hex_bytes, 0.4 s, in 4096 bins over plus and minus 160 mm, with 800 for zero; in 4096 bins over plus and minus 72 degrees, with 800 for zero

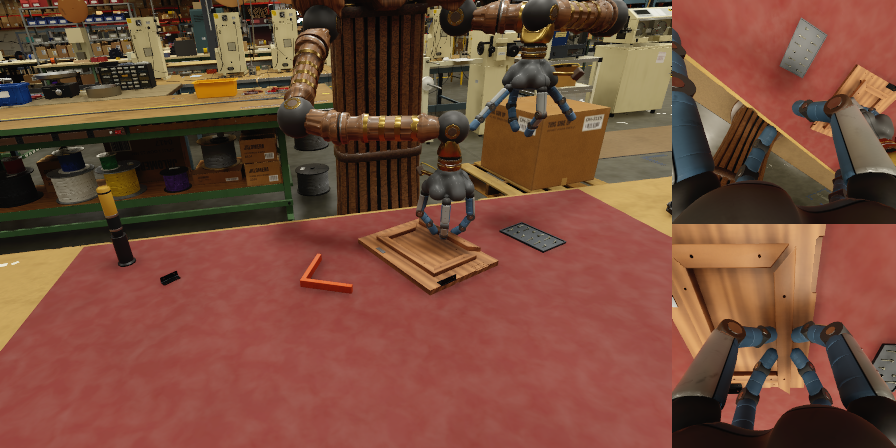R 272 535 1008, 0 100 0, 97 0 -26, 32, tips 0 -26 177, 25 2 177, 1 25 177, -25 -1 177. L 500 294 1133, 0 100 0, 18 0 -98, 40, tips 0 30 179, 146 0 158, 0 -30 179, -146 0 157. Base. Camera 589, -2 44 90, 100 5 0

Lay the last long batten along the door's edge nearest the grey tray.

8027EA83C800800800EA7800800800800800800800800800800800800800800800800800800CB2800800800800800800800800800800800800800800800
